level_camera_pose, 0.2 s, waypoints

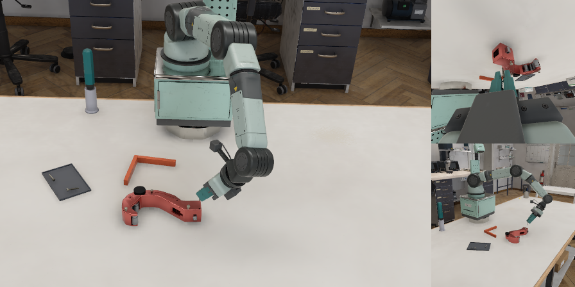R 20 990 1228, -51 77 39, -60 1 -80, 8. Camera 1091, 3 56 83, 100 -5 0
R505748557449577539440501420008

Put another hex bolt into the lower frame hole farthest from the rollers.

R506751556448576538442501419006
